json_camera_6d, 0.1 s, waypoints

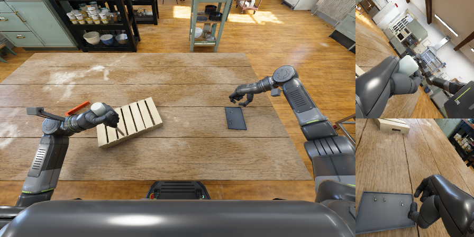R 318 -77 643, -9 65 76, -87 -42 26, 4, tips 17 33 106, 18 61 108, 6 43 74, -10 40 66, -21 39 60. L -201 11 380, 86 38 -33, -49 81 -33, 0, tips 35 -63 103, 20 -37 69, 5 -35 69, -9 -31 64, -22 -30 63. Base. Head 0 53. Camera 1323, 0 -53 -85
{"right": {"position": [0.318, -0.077, 0.643], "rotation": [-0.489, 0.633, -0.600, -0.868, -0.423, 0.262], "gripper": 0.004, "thumb": [0.017, 0.033, 0.106], "index": [0.018, 0.061, 0.108], "middle": [0.006, 0.043, 0.074], "ring": [-0.010, 0.040, 0.066], "little": [-0.021, 0.039, 0.060]}, "left": {"position": [-0.201, 0.011, 0.380], "rotation": [-0.145, -0.446, -0.883, -0.486, 0.810, -0.329], "gripper": 0.000, "thumb": [0.035, -0.063, 0.103], "index": [0.020, -0.037, 0.069], "middle": [0.005, -0.035, 0.069], "ring": [-0.009, -0.031, 0.064], "little": [-0.022, -0.030, 0.063]}, "base": [0.000, 0.000, 0.000], "head": [0.001, 0.931]}

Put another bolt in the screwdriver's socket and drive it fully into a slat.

{"right": {"position": [0.318, -0.077, 0.644], "rotation": [-0.491, 0.628, -0.604, -0.866, -0.424, 0.264], "gripper": 0.004, "thumb": [0.018, 0.033, 0.106], "index": [0.018, 0.061, 0.108], "middle": [0.006, 0.043, 0.074], "ring": [-0.010, 0.040, 0.065], "little": [-0.022, 0.039, 0.060]}, "left": {"position": [-0.201, 0.015, 0.383], "rotation": [-0.139, -0.442, -0.886, -0.487, 0.810, -0.327], "gripper": 0.000, "thumb": [0.034, -0.066, 0.102], "index": [0.021, -0.046, 0.055], "middle": [0.005, -0.047, 0.060], "ring": [-0.010, -0.044, 0.054], "little": [-0.022, -0.041, 0.047]}, "base": [0.000, 0.000, 0.000], "head": [0.004, 0.931]}
